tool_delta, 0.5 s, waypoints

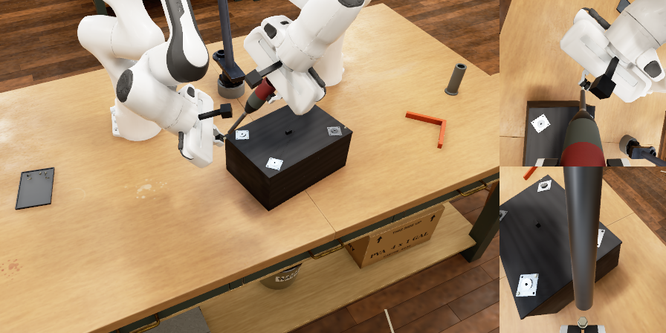R -76 765 855, 68 71 18, 3 22 -98, 2. L 35 584 817, -49 86 16, -59 -46 67, 36. Camera 998, 0 71 70, 100 0 0

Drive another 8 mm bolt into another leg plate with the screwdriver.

R500500500500500500501 L499500521500500500465
